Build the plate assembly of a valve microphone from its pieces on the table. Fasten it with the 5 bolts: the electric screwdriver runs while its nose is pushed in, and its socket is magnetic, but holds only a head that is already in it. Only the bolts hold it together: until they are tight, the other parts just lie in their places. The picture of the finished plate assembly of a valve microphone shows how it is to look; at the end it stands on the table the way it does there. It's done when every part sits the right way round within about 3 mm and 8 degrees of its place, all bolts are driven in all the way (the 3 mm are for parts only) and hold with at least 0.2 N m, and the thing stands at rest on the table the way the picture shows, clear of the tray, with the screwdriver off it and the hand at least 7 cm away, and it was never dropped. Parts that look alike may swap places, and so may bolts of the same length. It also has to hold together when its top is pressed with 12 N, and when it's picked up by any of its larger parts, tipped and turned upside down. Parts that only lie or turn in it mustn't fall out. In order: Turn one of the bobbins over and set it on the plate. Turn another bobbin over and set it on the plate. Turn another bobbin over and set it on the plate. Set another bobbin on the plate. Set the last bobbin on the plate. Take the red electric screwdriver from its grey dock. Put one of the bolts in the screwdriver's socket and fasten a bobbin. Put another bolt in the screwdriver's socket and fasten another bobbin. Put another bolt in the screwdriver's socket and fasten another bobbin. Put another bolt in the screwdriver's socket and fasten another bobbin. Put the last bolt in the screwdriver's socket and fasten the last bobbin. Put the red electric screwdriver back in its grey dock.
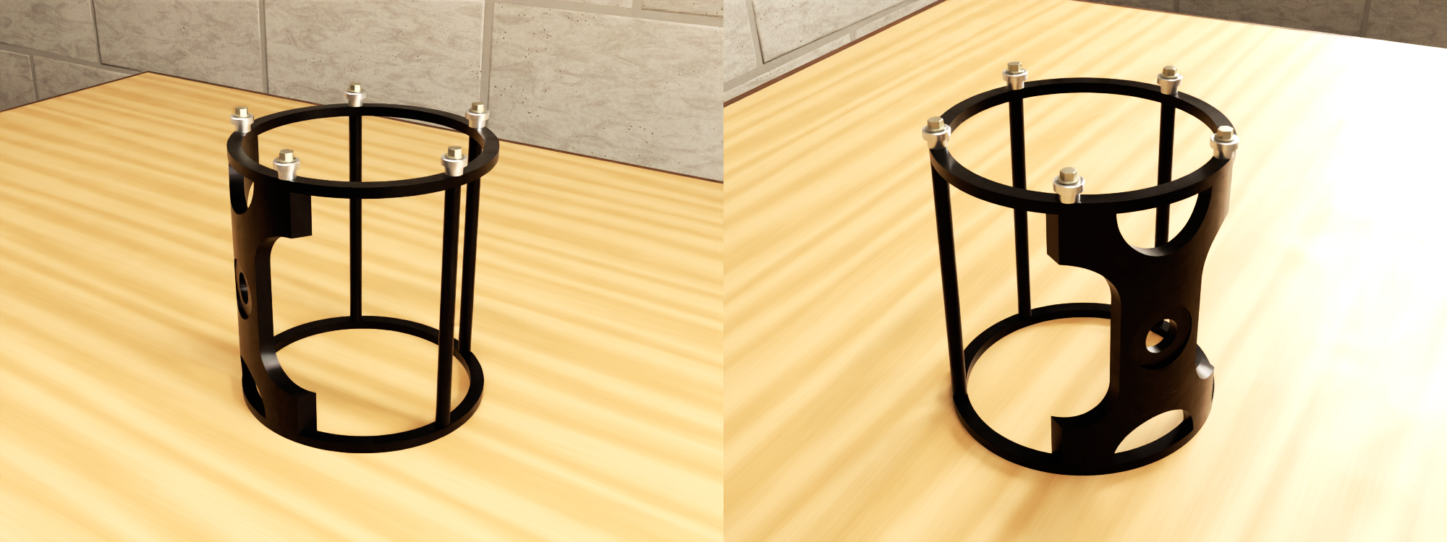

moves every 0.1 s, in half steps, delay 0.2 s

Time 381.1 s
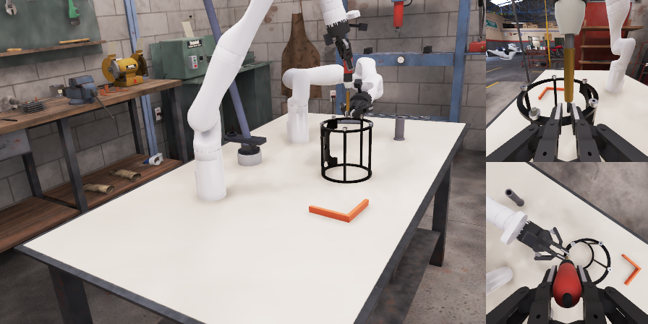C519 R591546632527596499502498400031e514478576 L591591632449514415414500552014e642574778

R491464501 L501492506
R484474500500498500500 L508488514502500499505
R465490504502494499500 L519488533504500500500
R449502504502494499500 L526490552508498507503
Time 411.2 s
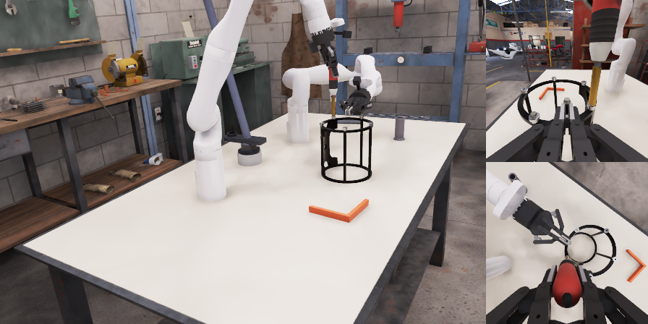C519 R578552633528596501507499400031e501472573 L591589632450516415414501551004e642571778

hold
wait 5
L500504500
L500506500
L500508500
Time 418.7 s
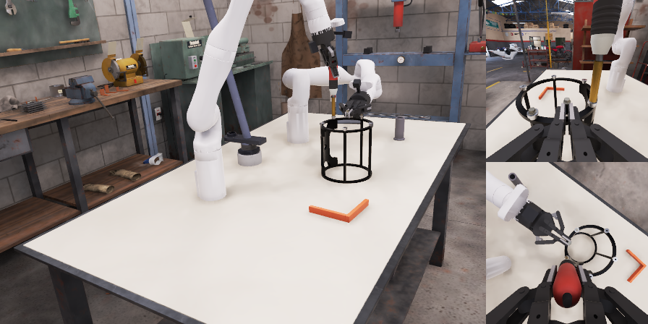C519 R578552633528596501507499400031e501472573 L591591632450514415414500551004e642576778

R520460498497502499500
R536458498497504499500
R547472498500506500500
R550484494500506500500
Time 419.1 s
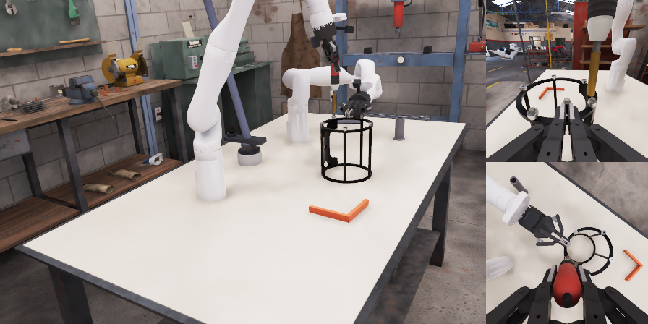C519 R581546632528596500506499400031e504473574 L591591632450514415414500551004e642576778

R540496498500506500500
R522504501
R510506501
hold
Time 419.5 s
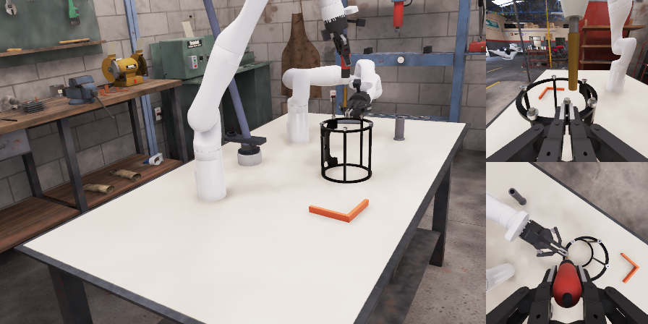C519 R590544632527596499502499400031e512477576 L591591632450514415414500551004e642576778

hold
R499498498
hold
hold
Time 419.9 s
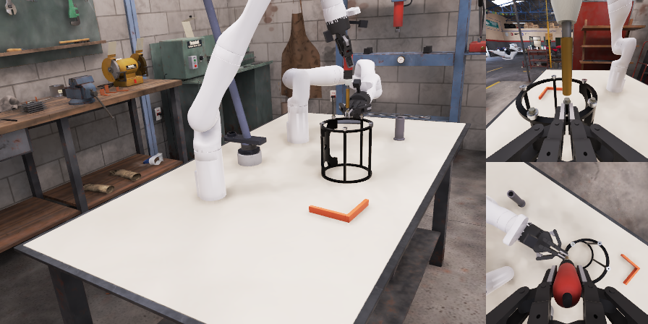C519 R591545632527596499502499400031e512477576 L591591632450514415414500551004e642576778

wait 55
R500500500
R501506502
R501510502
R500512500
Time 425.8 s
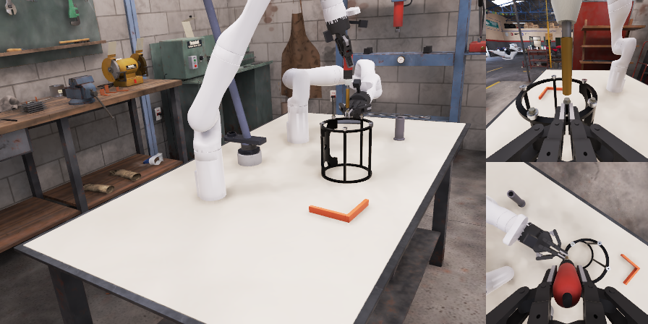C519 R590545632528596499502499400031e512477576 L591591632450514415414500551004e642576778

R500510500
R500510500
R500512500
R502514499
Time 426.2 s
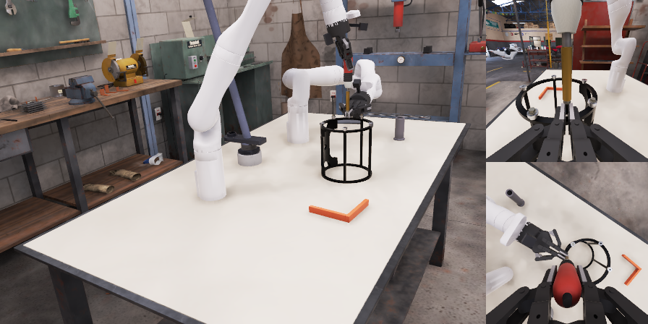C519 R591547632528596499502499400031e512477576 L591591632450514415414500551004e642576778

R502512499
hold
R500508500499500498500
R500500500
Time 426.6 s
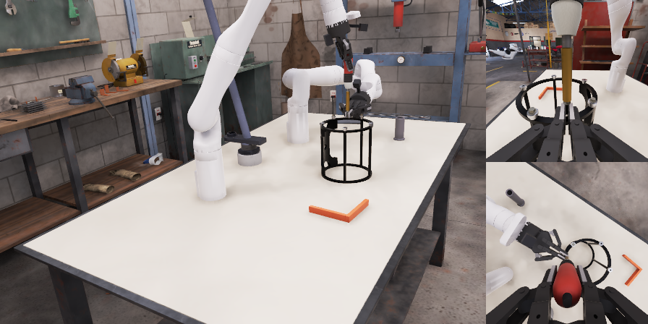C519 R591549632527596500502499400031e512477576 L591591632450514415414500551004e642576778

R501500497
R501498497
hold
hold
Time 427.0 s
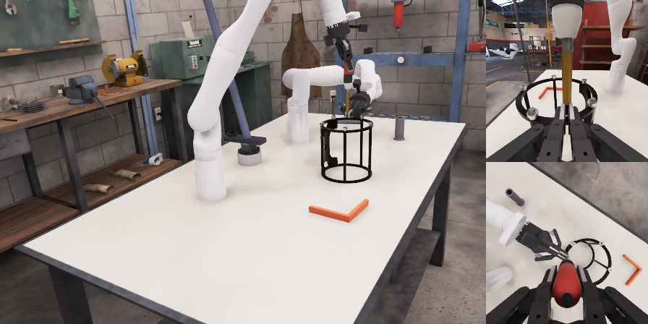C519 R591548632527596500502499400031e512477575 L591591632450514415414500551003e642576778

hold
hold
hold
hold
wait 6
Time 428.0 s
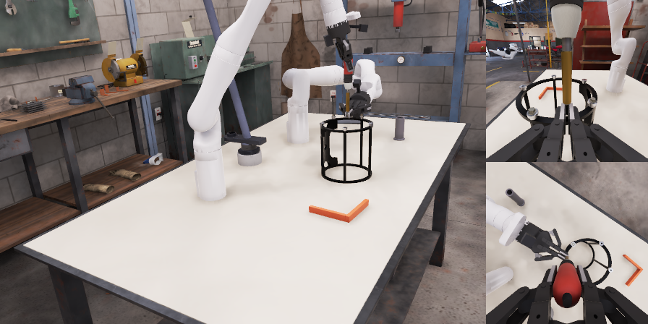C519 R591548632527596500502499400031e512477575 L591591632450514415414500551003e642576778

hold
hold
hold
hold
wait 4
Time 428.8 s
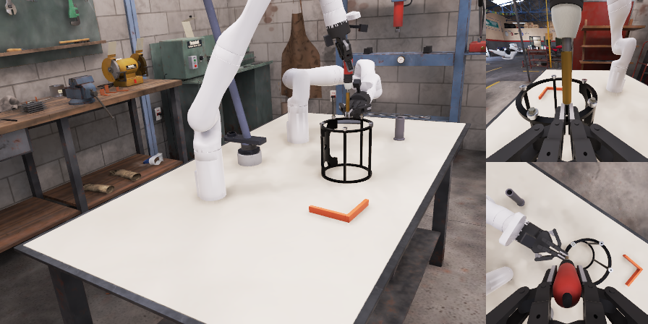C519 R591548632527596500502499400031e512477575 L591591632450514415414500551003e642576778

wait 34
L500506500502500499514
L500506500502500499509
hold
hold
R499498503
hold
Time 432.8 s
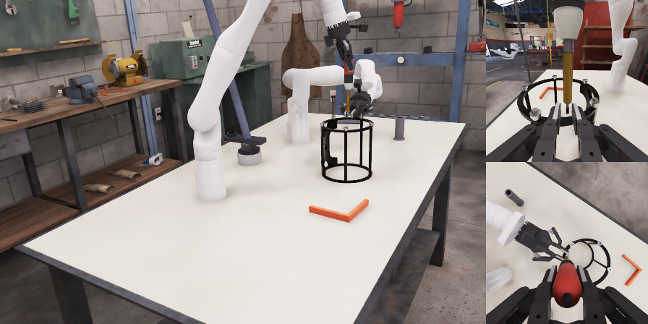C519 R591548631528596499502499400031e512477576 L591591632450514415414500550014e642576779

R500494500
R500488500 L497504499
R500476500 L497500499
R498464501 L497496499
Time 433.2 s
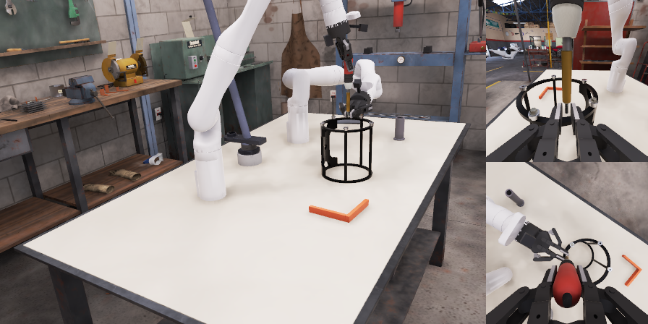C519 R591547631528596499502499400031e512477576 L591591632450514415414500550014e642576778

R500458500 L499492503
R501462497 L505488509
R505472485500504500500 L511488524503500501505
R512484472500508500500 L522490543505498504500
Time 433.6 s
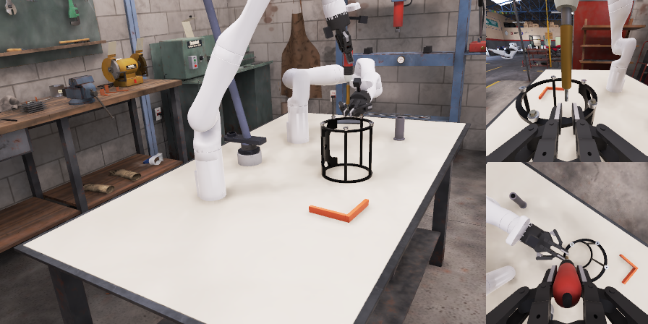C519 R591539631528596499502499400031e512477577 L591589633450515415414500551015e641574779

R520494454500510500500 L532496563513496511503
R524502438500514500500 L534504579526494522500
R527506427500516500500 L535510588540490533500
R530508427500516500500 L533516594551484540500
